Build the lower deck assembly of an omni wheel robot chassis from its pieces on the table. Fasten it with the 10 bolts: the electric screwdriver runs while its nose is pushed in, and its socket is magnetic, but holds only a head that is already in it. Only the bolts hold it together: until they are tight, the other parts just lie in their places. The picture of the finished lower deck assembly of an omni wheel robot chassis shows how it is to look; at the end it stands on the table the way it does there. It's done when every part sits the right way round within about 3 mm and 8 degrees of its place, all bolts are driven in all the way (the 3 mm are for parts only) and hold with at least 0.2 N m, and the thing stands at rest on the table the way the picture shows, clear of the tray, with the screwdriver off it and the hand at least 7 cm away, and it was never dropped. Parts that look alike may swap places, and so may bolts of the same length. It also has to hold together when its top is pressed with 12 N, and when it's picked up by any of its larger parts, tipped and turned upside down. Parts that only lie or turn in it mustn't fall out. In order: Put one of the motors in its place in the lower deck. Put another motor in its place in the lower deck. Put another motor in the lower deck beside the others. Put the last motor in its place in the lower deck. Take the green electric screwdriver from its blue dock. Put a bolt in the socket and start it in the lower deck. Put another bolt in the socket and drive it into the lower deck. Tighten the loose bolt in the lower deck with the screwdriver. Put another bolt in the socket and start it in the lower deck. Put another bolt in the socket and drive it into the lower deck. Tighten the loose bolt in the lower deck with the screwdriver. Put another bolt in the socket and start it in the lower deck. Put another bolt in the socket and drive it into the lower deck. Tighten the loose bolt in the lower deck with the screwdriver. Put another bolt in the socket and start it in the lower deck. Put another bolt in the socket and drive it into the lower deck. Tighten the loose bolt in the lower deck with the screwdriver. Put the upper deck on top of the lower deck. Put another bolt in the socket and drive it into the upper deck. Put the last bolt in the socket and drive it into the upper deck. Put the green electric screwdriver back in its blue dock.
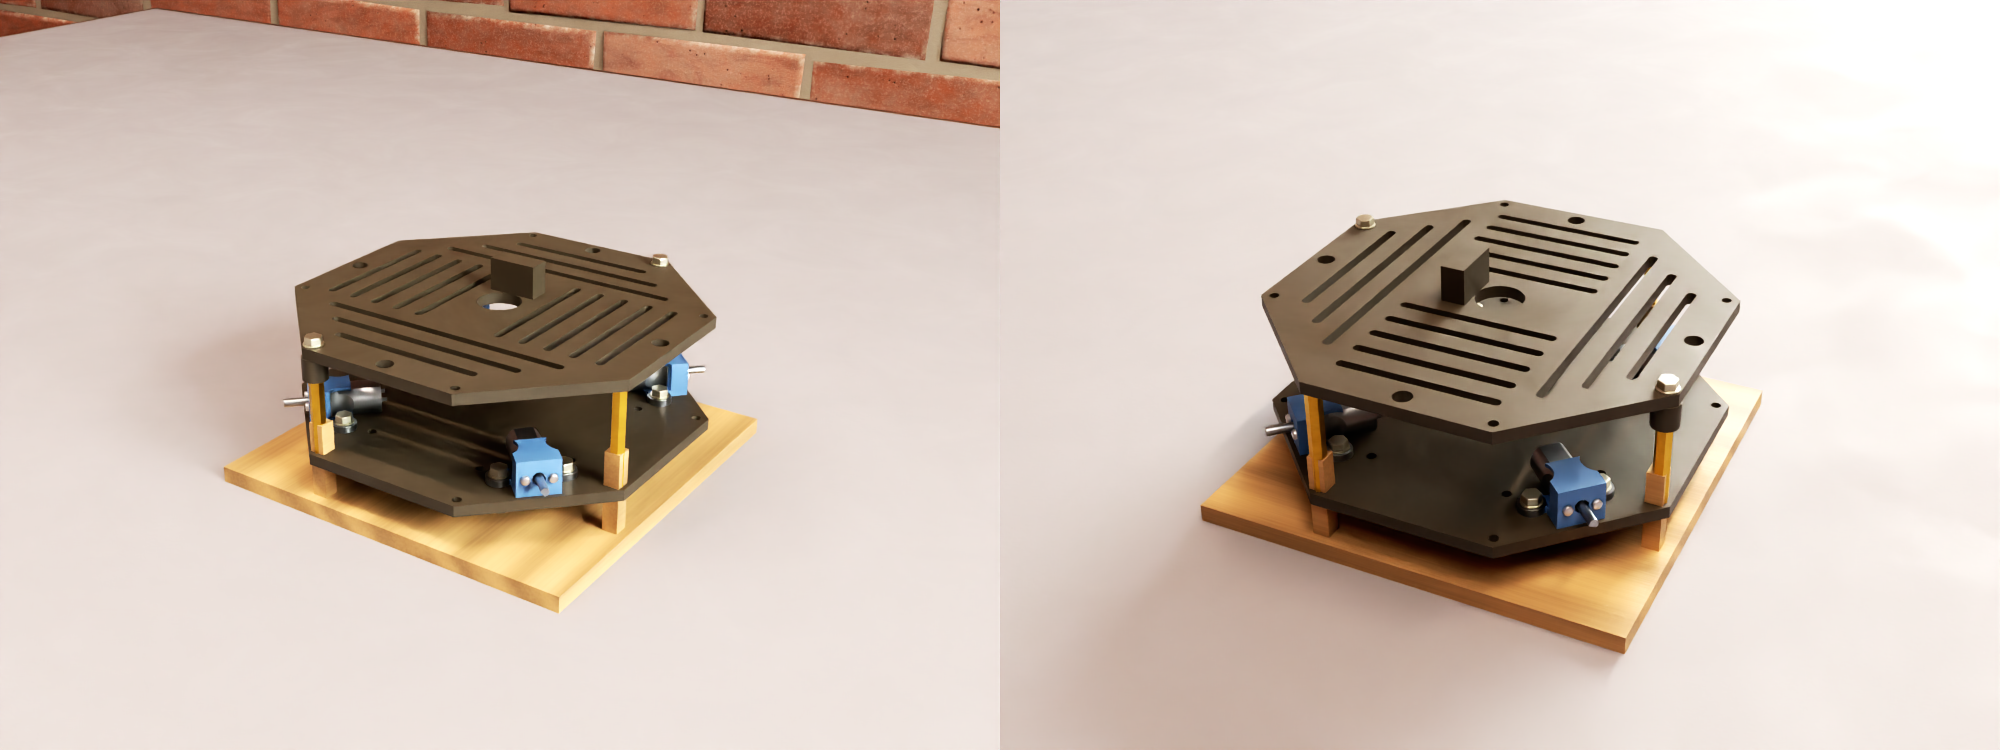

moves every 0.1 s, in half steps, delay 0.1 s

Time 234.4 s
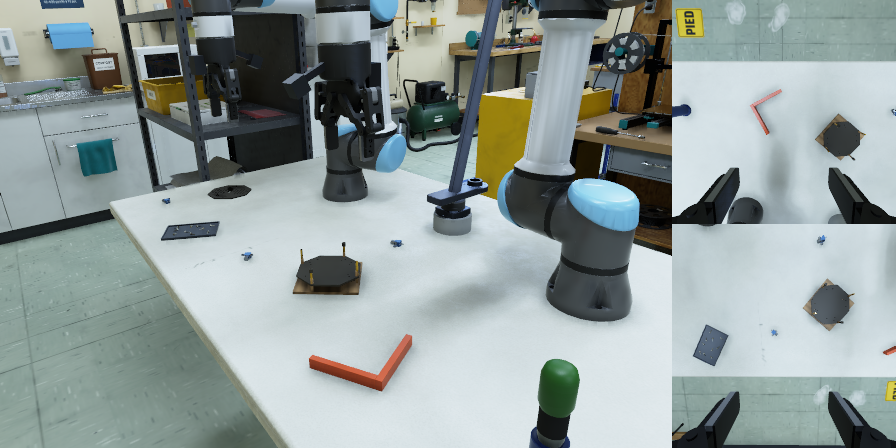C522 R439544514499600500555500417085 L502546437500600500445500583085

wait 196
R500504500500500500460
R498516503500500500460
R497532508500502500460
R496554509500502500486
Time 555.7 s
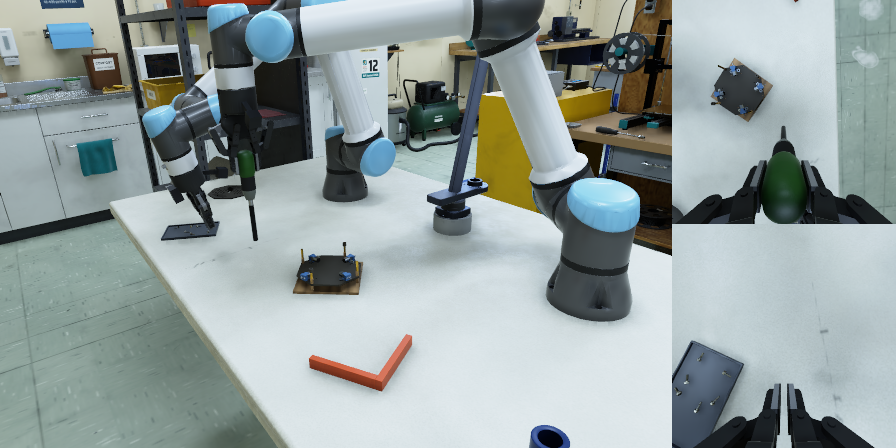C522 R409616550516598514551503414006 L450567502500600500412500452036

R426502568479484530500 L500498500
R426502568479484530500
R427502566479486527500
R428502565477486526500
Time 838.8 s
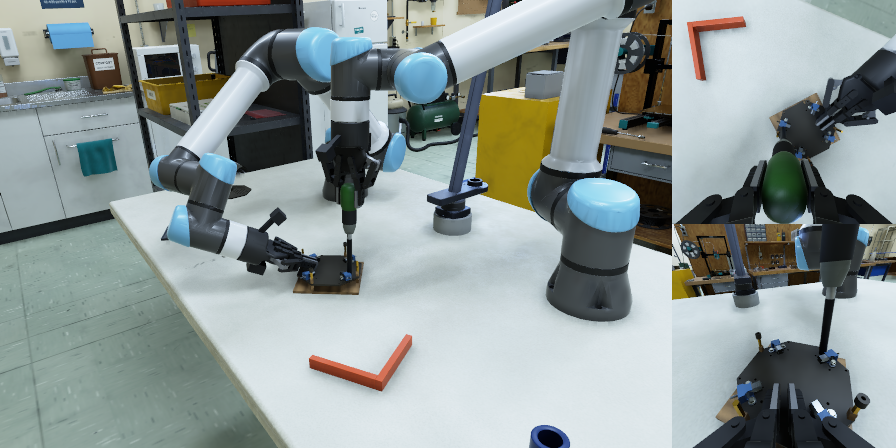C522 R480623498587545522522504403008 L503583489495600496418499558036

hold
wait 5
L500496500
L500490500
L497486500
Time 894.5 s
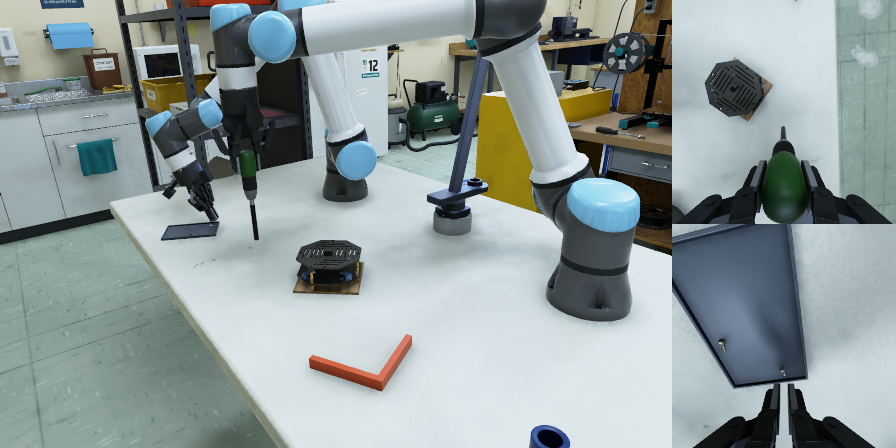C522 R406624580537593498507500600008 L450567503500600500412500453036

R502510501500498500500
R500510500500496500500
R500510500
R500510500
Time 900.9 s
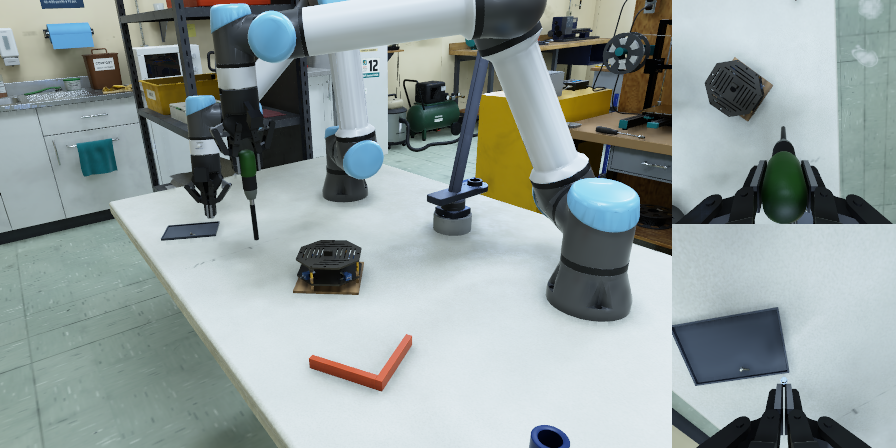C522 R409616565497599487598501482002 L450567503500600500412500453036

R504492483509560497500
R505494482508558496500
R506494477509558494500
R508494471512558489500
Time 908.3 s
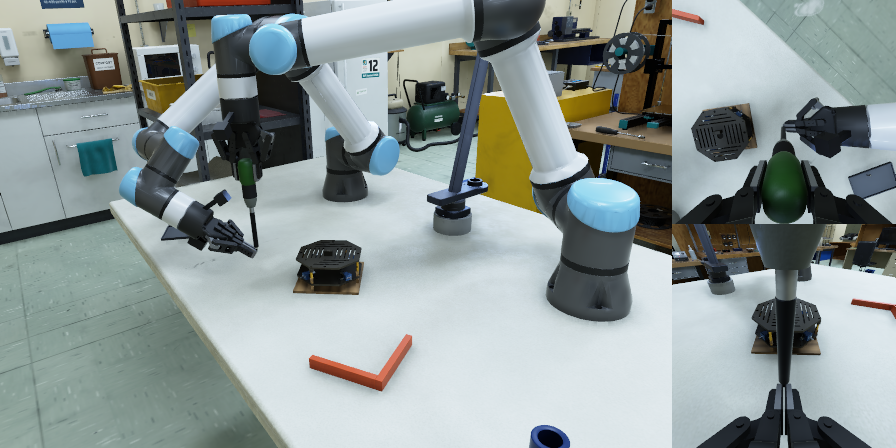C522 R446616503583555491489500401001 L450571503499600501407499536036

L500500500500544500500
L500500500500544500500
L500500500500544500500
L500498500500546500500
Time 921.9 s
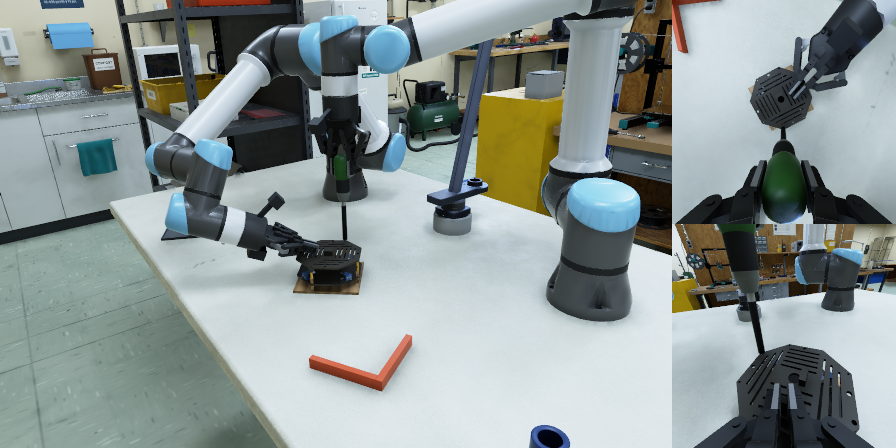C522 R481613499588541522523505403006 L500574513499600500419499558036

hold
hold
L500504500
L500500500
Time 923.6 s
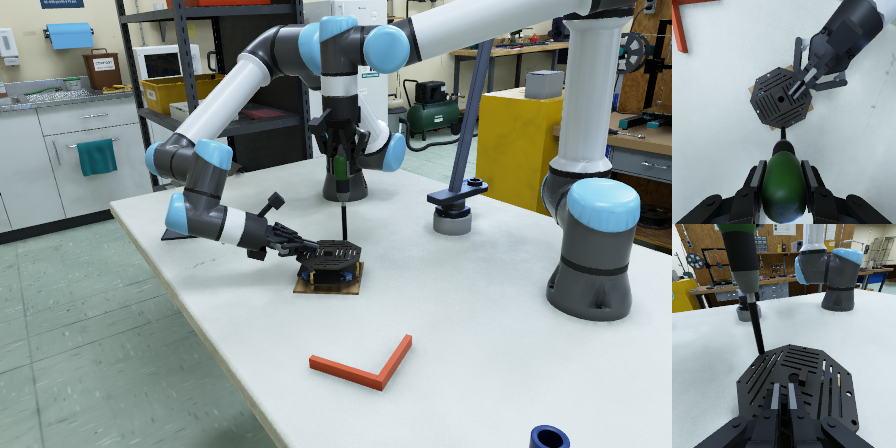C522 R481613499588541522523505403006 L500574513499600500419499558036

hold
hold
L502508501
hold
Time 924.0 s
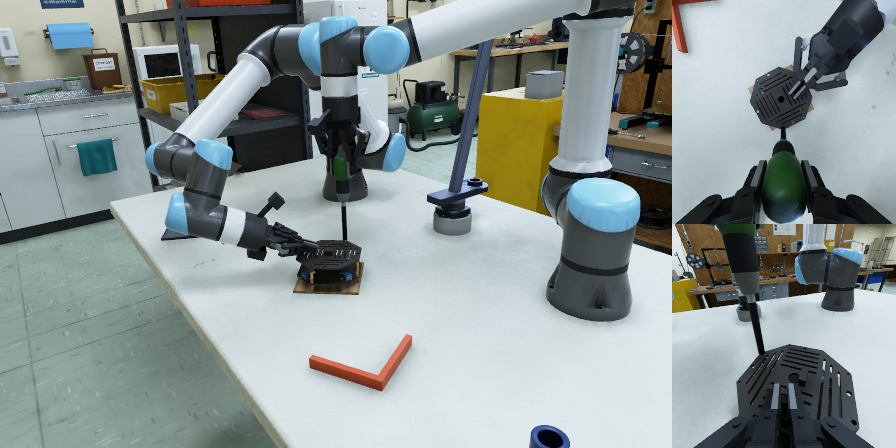C522 R481613499588541522523505403006 L500575513499600500419499558036

hold
hold
hold
hold
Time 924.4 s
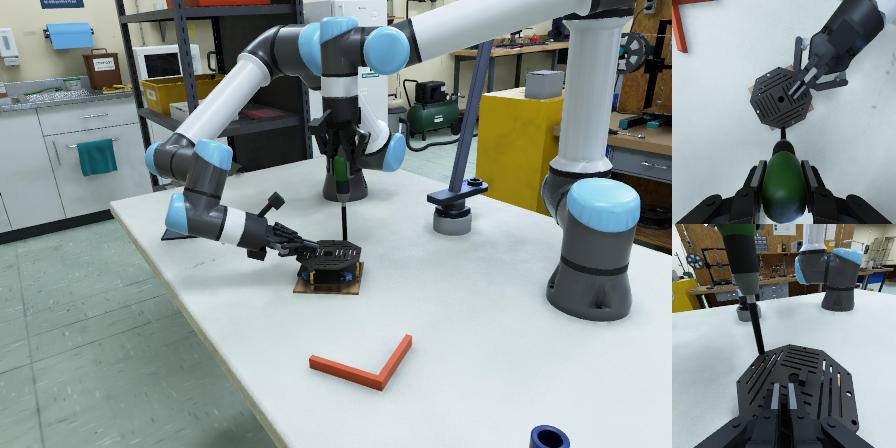C522 R481613499588541522523505403006 L500575513499600500419499558036

hold
L501508498
hold
hold
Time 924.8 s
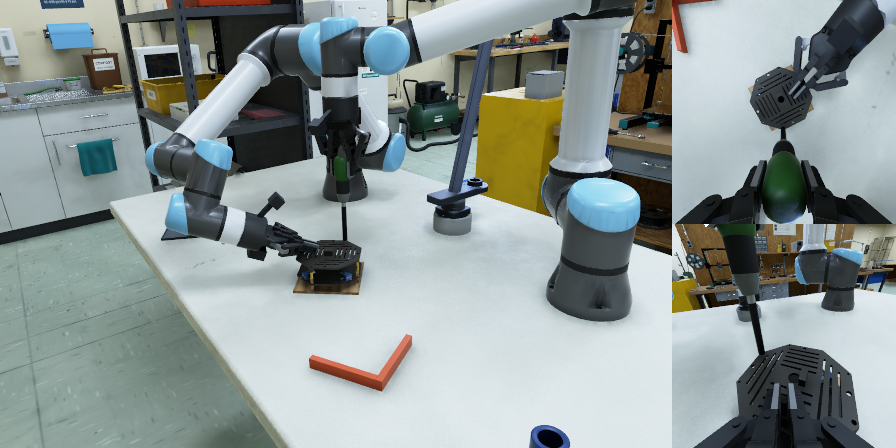C522 R481613499588541522523505403006 L500575513499600500419499558036

hold
hold
L502508501
hold
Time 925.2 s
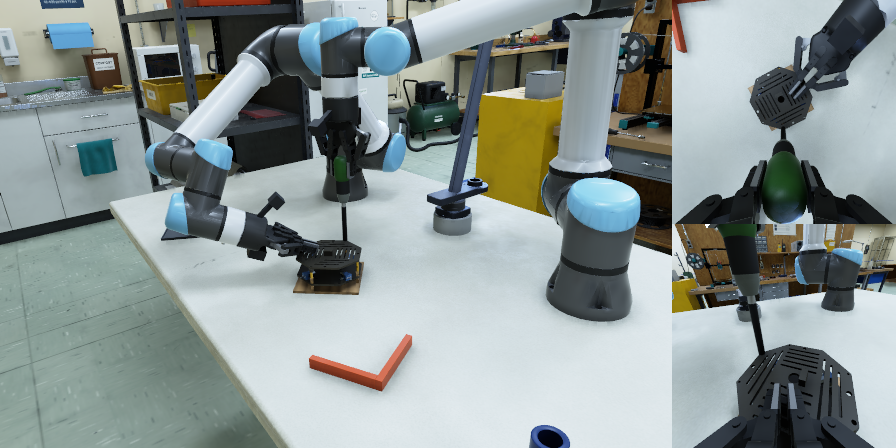C522 R481613499588541522523505403006 L500575513499600500419499558036

hold
hold
hold
L500508500
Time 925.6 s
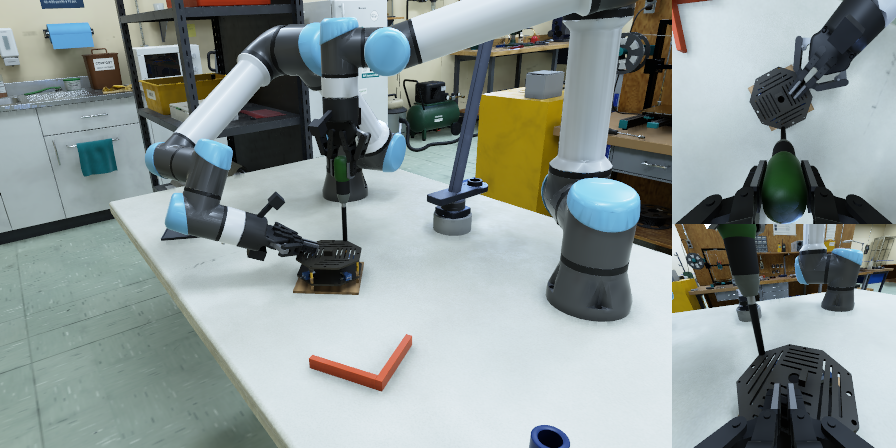C522 R481613499588541522523505403006 L500575513498600500419499558036

hold
hold
hold
hold
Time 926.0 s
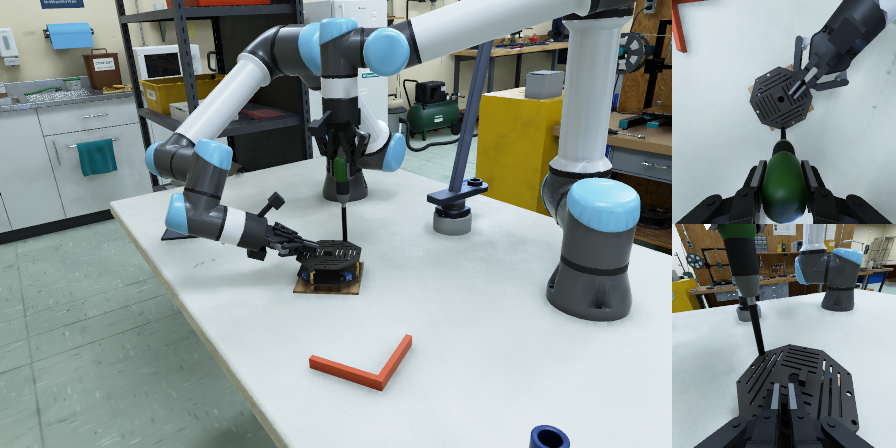C522 R481613499588541522523505403006 L500575513499600500419499558036

hold
L500508500
hold
hold
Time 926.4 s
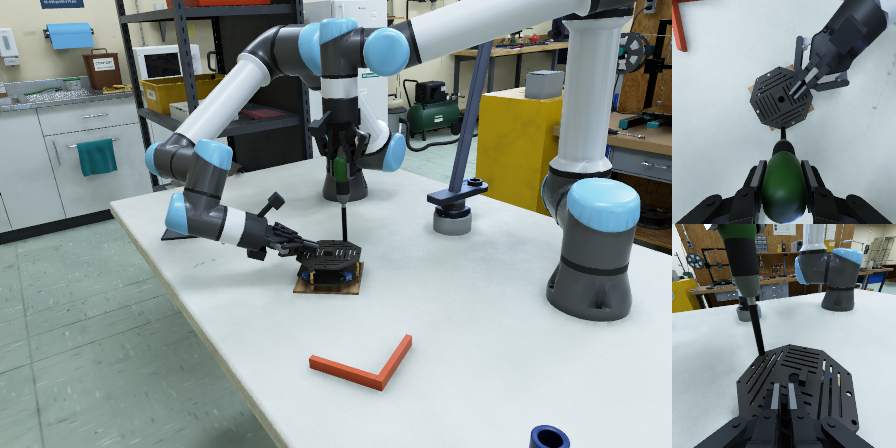C522 R481613499588541522523505403006 L500575513499600500418499558036

hold
L503508500
hold
hold
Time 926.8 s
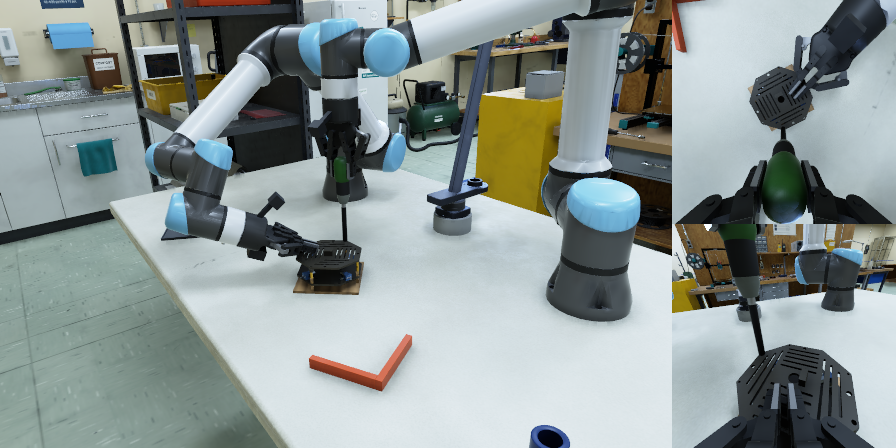C522 R481613499588541522523505403006 L500575513499600500419499558036

hold
hold
hold
hold
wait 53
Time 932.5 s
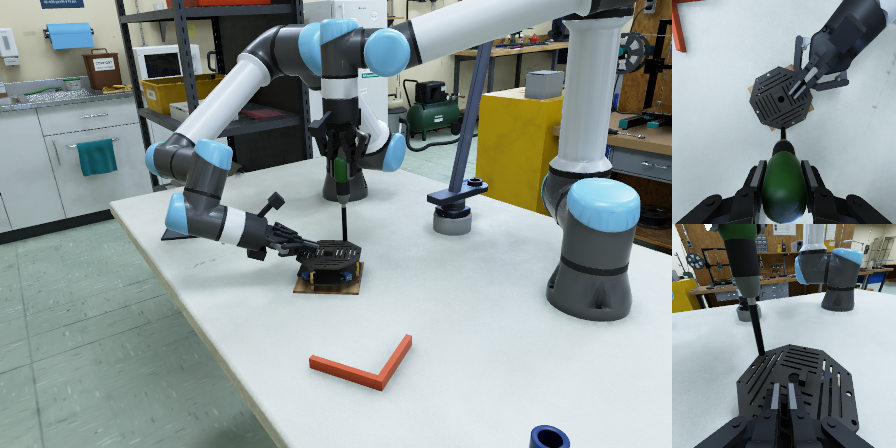C522 R481613499588541522523505403006 L500575513499600500419499558036

hold
hold
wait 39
L500506500
L500500500
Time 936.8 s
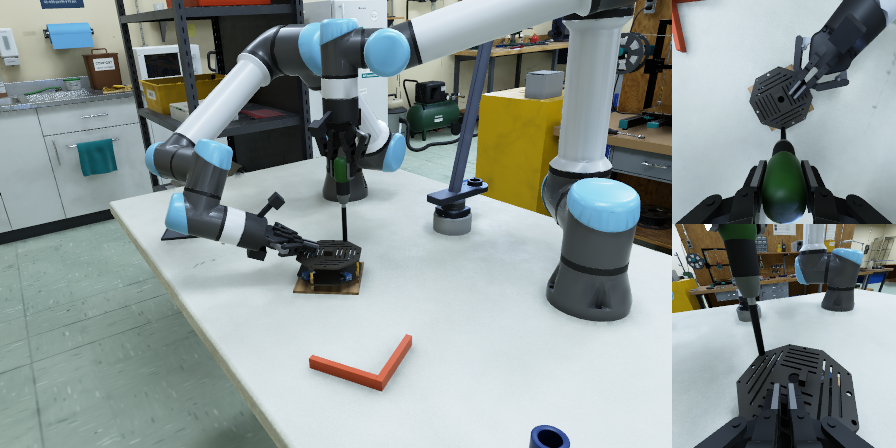C522 R481613499588541522523505403006 L500575513499600500419499558036

L503494500
L503492500
L500492500
L500490500
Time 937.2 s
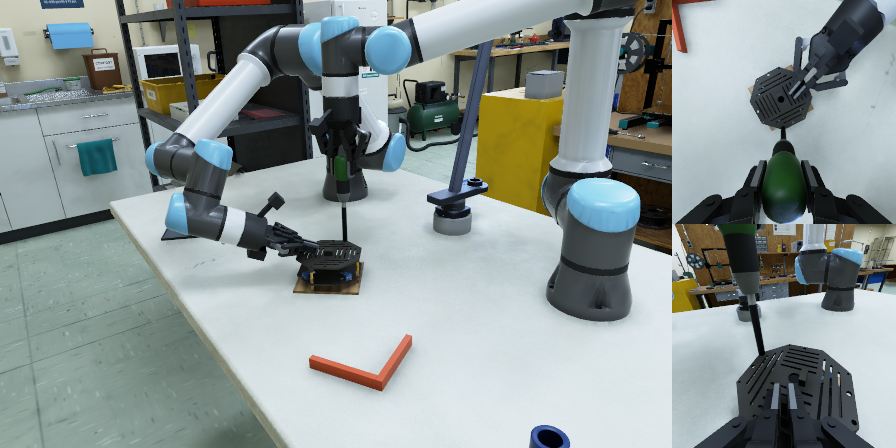C522 R481613499588541522523505403006 L500574513498600500419498558036

hold
hold
hold
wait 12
R500506500 L500492500
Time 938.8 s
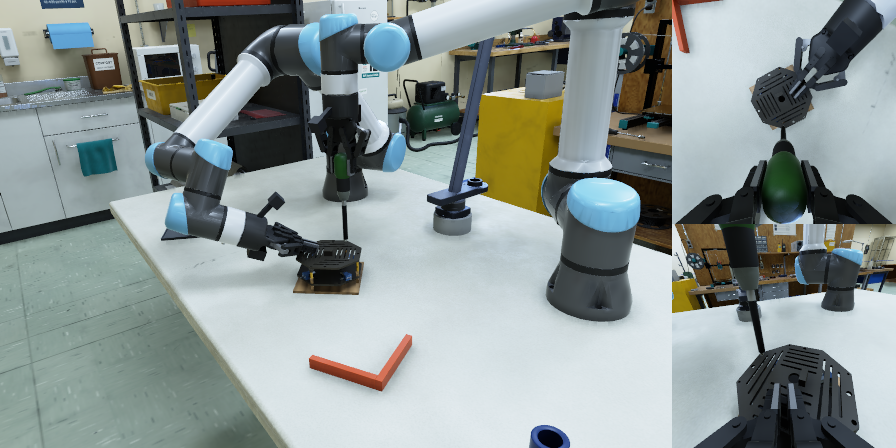C522 R481613499588541522523505403006 L500573513499600500419499558036

R500492500 L500478500
R491474499 L497464500500498500500
R472460495 L494454498500496500500
R455462495499496504504 L488458496500492500500
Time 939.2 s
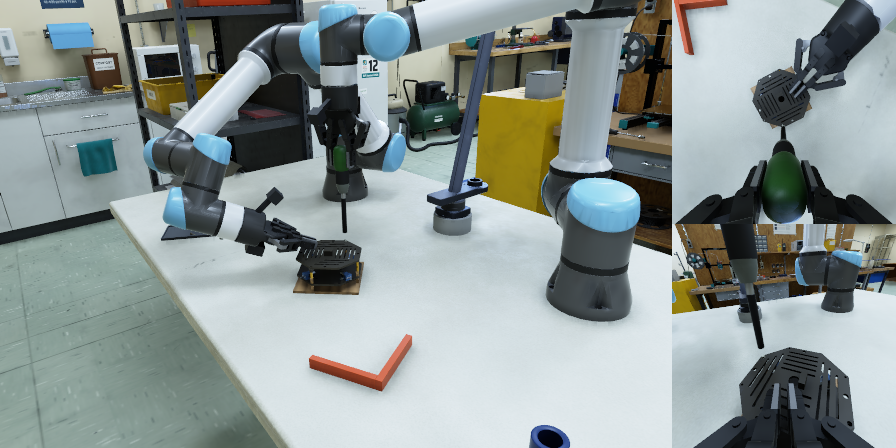C522 R478608498588542523523505403006 L499567512499600500418499557036

R443470502499488509500 L476474496500484500500
R440484517497476515500 L470492494500480500500
R440500537494462523500 L470498494500480500500
R444508549489452529500 L470496494500480500500
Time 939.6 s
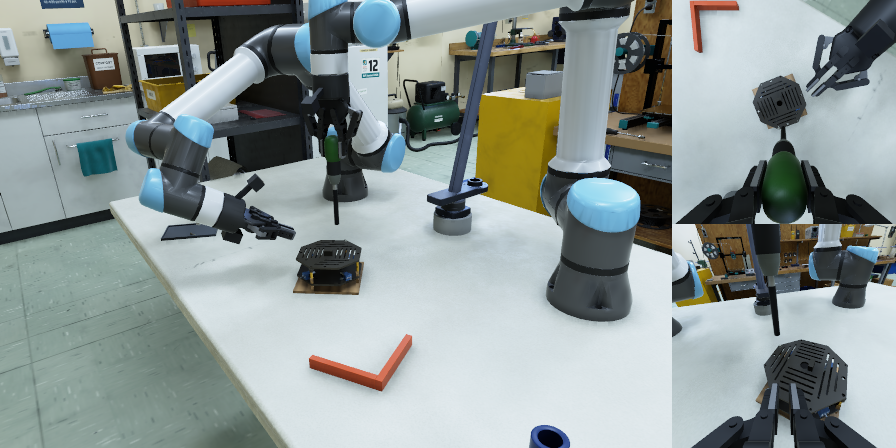C522 R465605502578552535538506408010 L494563511499600500411499545036

R443510553486446531500 L469498493500480500500
R442510552484446530500 L469498493500480500500
R441510554481446528500 L470500494500478500500
R442510552476446527500 L469498496500478500500
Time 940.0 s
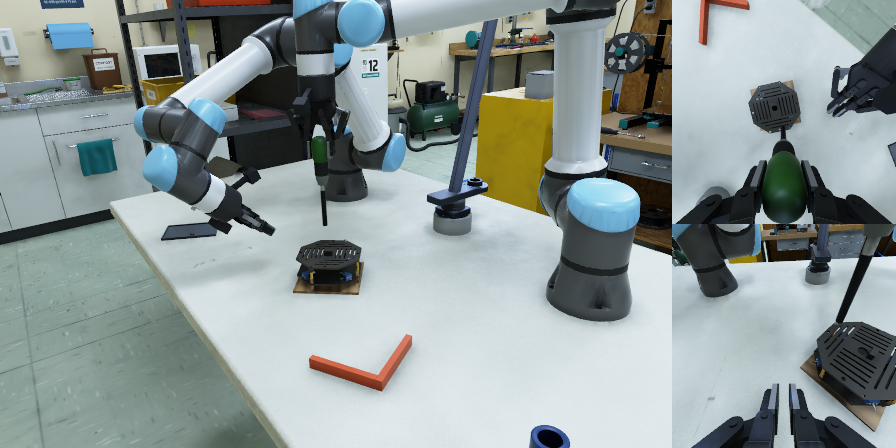C522 R452607513547572552569506428010 L487563510499600500405500530036

R443510550473446525500 L469498496500480500500
R441510549471446521500 L470498494499480502500
R441510549469446520500 L470500494499480502500
R441510549469448517500 L470498494502480501500
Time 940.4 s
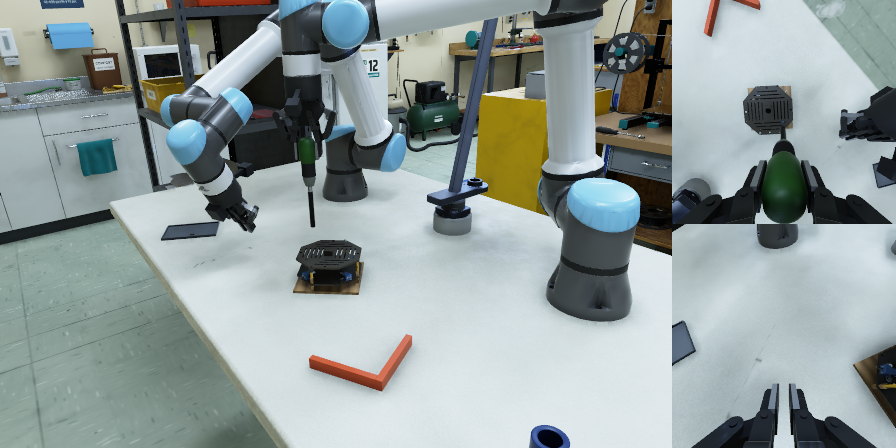C522 R439609524515587547591506458010 L480563509499600499401499515036

R443508550466448513500 L470498494502478501500
R444508549465446508500 L469498493500478500500
R445508547465446505500 L470500494500480500500
R445510547466448503500 L470500494500480500500
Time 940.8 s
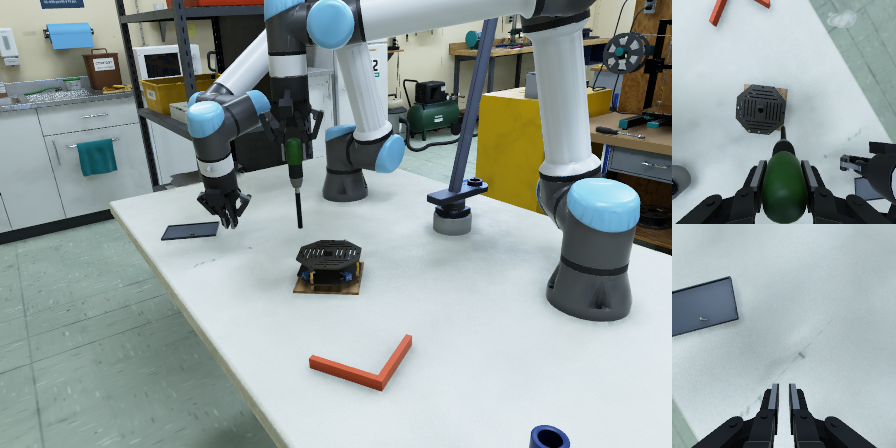C522 R425611536495597522600505500010 L472563507499600500400499496036

R445510547467448499500 L469498495499480502500
R448510547467448494500 L470498494500480500500
R450508548467448492500 L470498494500480500500
R450508548468448487500 L470498494500478500500
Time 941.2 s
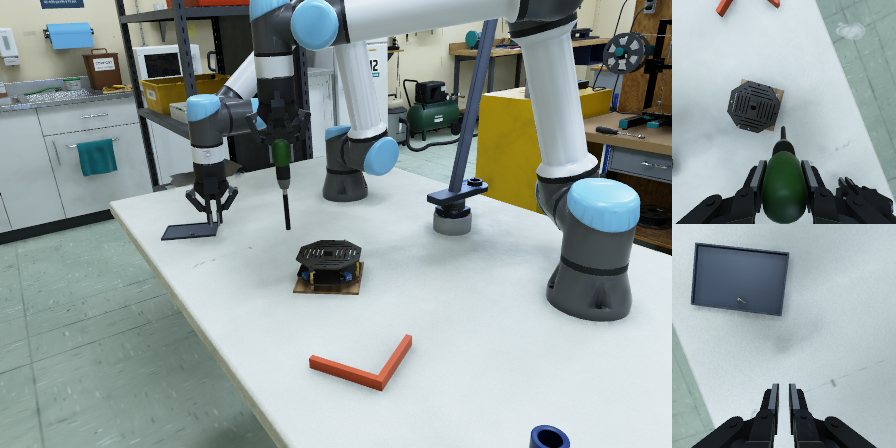C522 R413613547497600496593504538010 L466563506500600499402499480036

R449508545470448484500 L470498494500480500500
R450508548474448482500 L470500494500480500500
R450506548475448480500 L470500494500478500500
R451506546477450477500 L467498494499480502500
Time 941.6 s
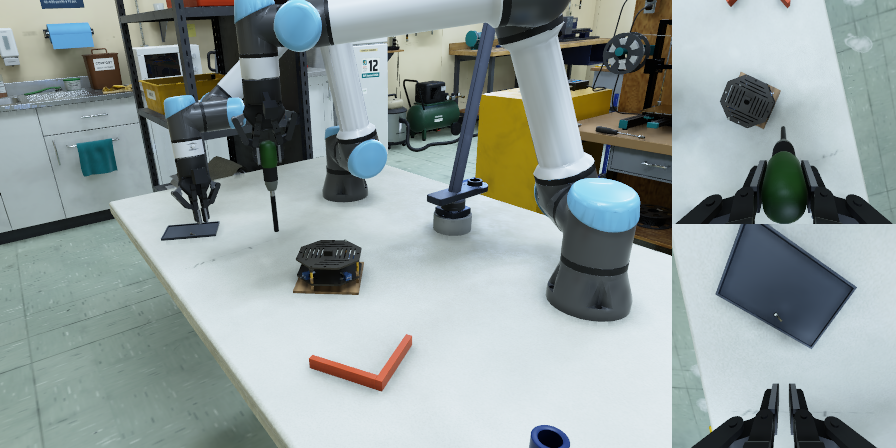C522 R404614556514597480574502567010 L460563505500600499406500466036

R451506546481450475500 L469498493499480502500
R459510542486454475500 L472502495500482500500
R470512533489466480500 L475508495500486500500
R481518521495478487500 L476514496500490500500
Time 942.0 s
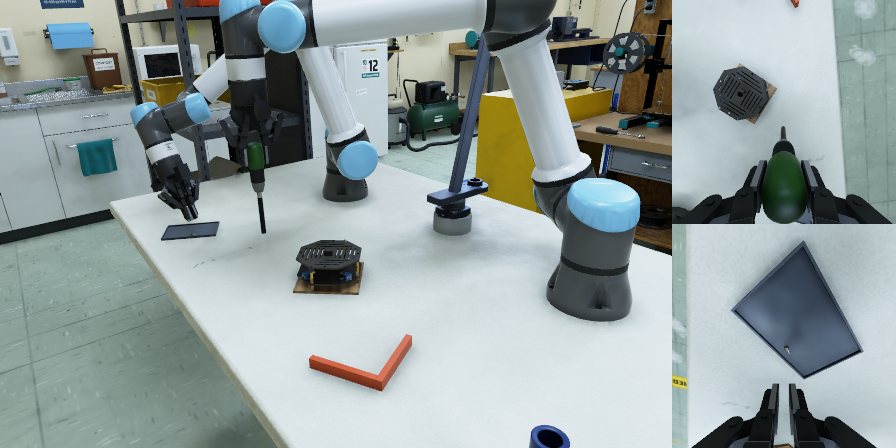C522 R395616565538590478549501587010 L453564503500600499411499454036

R489528509497488493500 L481518496
R496526502 L487514498
R500514500 L494506498
R500502500
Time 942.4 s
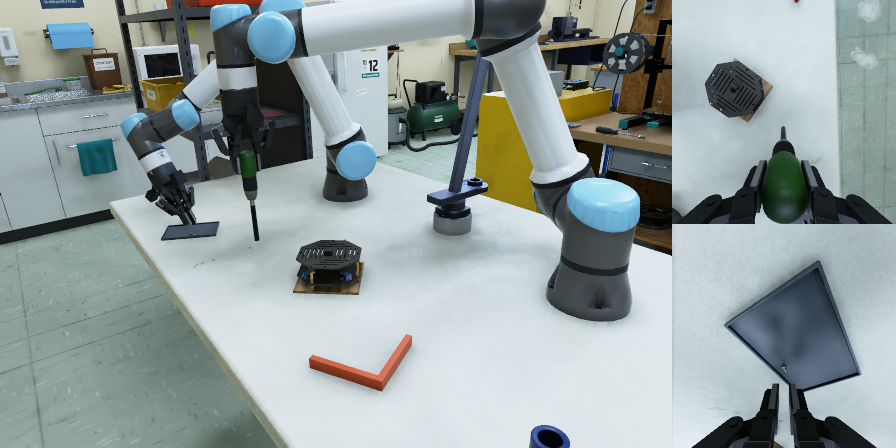C522 R393621566542588479544501590010 L450567503500600499412499452036

hold
hold
R500500500
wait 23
R500506500
R500516500
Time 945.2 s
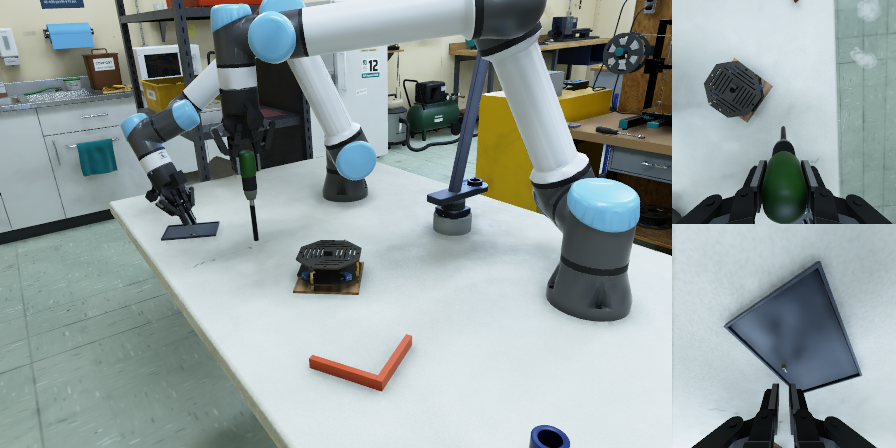C522 R393622566542589479544501590010 L450567503500600499412499452036

R500522500
R498520499
R498516499
R500512500
